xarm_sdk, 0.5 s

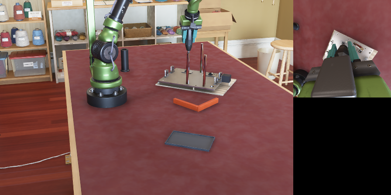R 428 217 188, 3 38 -93, 100 -7 0, 37. Camera -162 -1522 617, 20 91 -37, 98 -22 -1
arm.set_servo_cartesian([427.7, 216.9, 187.8, 179.7, -22.1, 86.0])
arm.set_gripper_position(332)

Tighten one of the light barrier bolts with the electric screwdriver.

arm.set_servo_cartesian([427.8, 216.9, 182.4, 179.8, -22.2, 86.0])
arm.set_gripper_position(185)
